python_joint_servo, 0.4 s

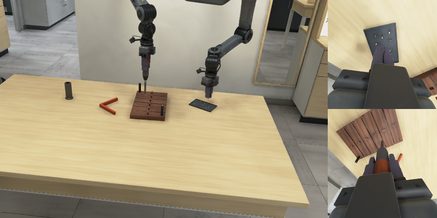R joints 84 27 -110 85 -67 -3 53, 506 -166 275, -1 0 -100, 100 9 -1, 34. L joints -18 3 -24 97 33 -77 48, 283 149 79, 1 3 -100, 83 -55 -1, 7. Torso joints 638. Base. Camera 1960 490 893, -82 -30 -48, -38 93 6
right.servo_j([1.462, 0.473, -1.925, 1.475, -1.163, -0.055, 0.920])
right.gripper.move(0.034)
left.servo_j([-0.320, 0.044, -0.422, 1.685, 0.570, -1.342, 0.846])
left.gripper.move(0.007)
torso.move(0.638)
base.move(0.000, 0.000, 0.000)

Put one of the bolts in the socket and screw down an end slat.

right.servo_j([1.467, 0.475, -1.922, 1.479, -1.168, -0.053, 0.921])
right.gripper.move(0.000)
left.servo_j([-0.243, 0.098, -0.540, 1.529, 0.723, -1.219, 1.002])
left.gripper.move(0.009)
torso.move(0.636)
